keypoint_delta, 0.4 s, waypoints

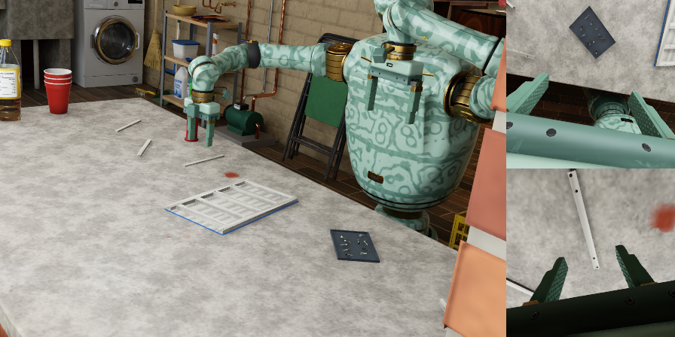R -112 578 1835, 0 100 1, 73 0 -68, 67. L 335 332 1374, 0 100 -1, -59 1 81, 110. Base. Camera 1415, 3 34 94, 100 -9 0

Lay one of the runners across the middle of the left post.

R498532498526500476474500526 L500500500
